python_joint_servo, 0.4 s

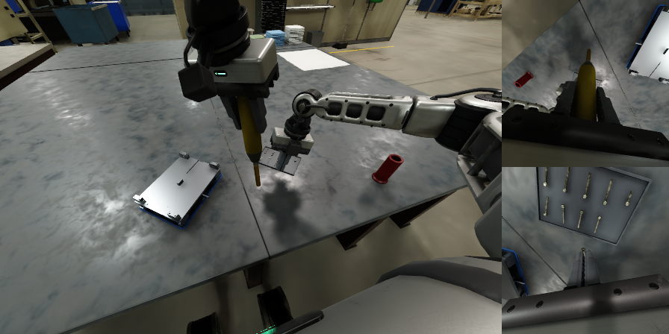R joints 77 55 -89 95 -86 74 55, 455 -237 46, -3 23 -97, -30 -93 -21, 2. L joints 117 7 -91 93 112 -74 43, 371 -107 284, 9 -29 -95, 70 70 -14, 34. Torso joints 344. Base. Head -18 47. Camera 116 -25 456, 65 -21 -73, -31 -95 0
right.servo_j([1.346, 0.961, -1.552, 1.656, -1.509, 1.292, 0.959])
right.gripper.move(0.002)
left.servo_j([2.040, 0.121, -1.592, 1.630, 1.961, -1.284, 0.758])
left.gripper.move(0.034)
torso.move(0.344)
base.move(0.000, 0.000, 0.000)
head.move(-0.317, 0.818)

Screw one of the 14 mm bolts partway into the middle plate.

right.servo_j([1.280, 0.961, -1.471, 1.648, -1.373, 1.229, 0.468])
right.gripper.move(0.000)
left.servo_j([2.038, 0.244, -1.628, 1.704, 1.945, -1.246, 0.984])
left.gripper.move(0.000)
head.move(-0.316, 0.818)
